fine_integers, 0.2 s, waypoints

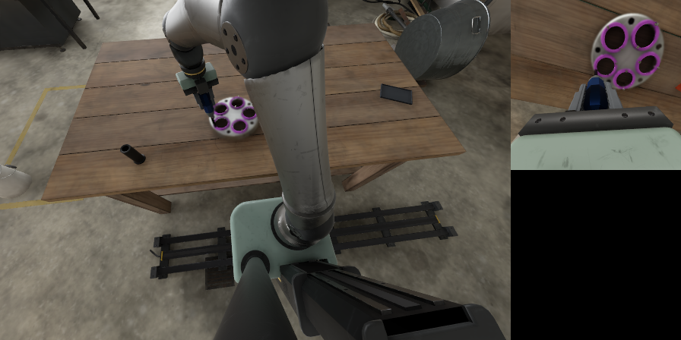R 474 253 171, 0 -1 -100, 34 -94 1, 33. Base. Camera -10 142 631, 40 -5 -91, -13 -99 0
47412,25307,17135,30802,5457,-98,3330,0,0,0

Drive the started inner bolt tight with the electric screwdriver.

47478,24964,16634,31073,5506,-106,2326,4,-18,0
